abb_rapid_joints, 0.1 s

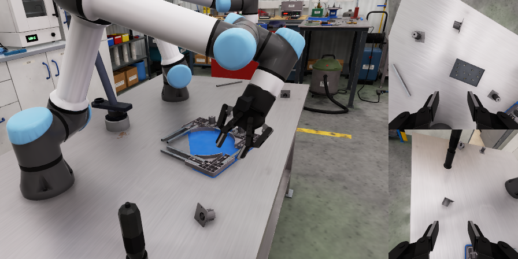R joints 9 27 81 82 114 112, 605 -294 936, -34 -47 -81, -94 20 28, 53. L joints -37 -16 122 106 90 -10, 427 531 982, 1 -1 -100, 46 -89 1, 52. Camera 791 -895 1283, -39 81 -43, 91 41 -4
T_ROB_R: MoveAbsJ [9.4,27.5,80.9,81.7,114.0,112.3], vmax, fine, tool0;
T_ROB_R: g_MoveTo 53.2;
T_ROB_L: MoveAbsJ [-37.3,-16.2,122.4,105.9,89.6,-9.9], vmax, fine, tool0;
T_ROB_L: g_MoveTo 51.9;

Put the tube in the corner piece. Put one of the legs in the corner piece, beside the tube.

T_ROB_R: MoveAbsJ [9.5,31.7,79.9,80.4,117.2,128.4], vmax, fine, tool0;
T_ROB_R: g_MoveTo 49.2;
T_ROB_L: MoveAbsJ [-45.0,-17.2,125.5,108.5,89.8,-13.6], vmax, fine, tool0;
T_ROB_L: g_MoveTo 47.0;
